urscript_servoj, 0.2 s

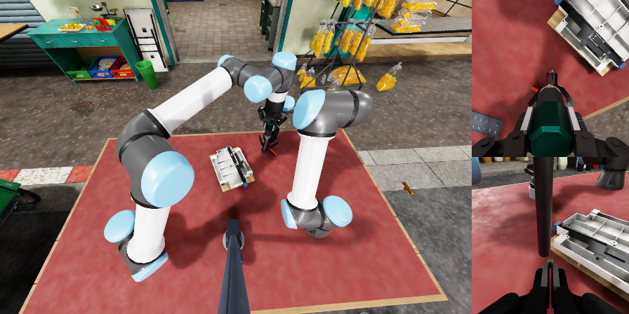R joints -3 32 94 62 66 11, 458 -209 107, -80 46 -38, 50 86 0, 2. L joints 48 32 52 83 90 18, 438 -200 325, -1 -1 -100, 50 87 -1, 33. Camera -89 -5 852, 56 -4 -83, -6 -100 0
servoj([-0.0574, 0.5623, 1.6482, 1.0739, 1.1471, 0.1877]) # right
rq_move(250) # right
servoj([0.8347, 0.5603, 0.9018, 1.4547, 1.5667, 0.3129]) # left
rq_move(156) # left

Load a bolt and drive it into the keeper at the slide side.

rq_move(254) # right
servoj([0.8316, 0.5378, 0.9577, 1.4887, 1.5666, 0.3099]) # left
rq_move(254) # left
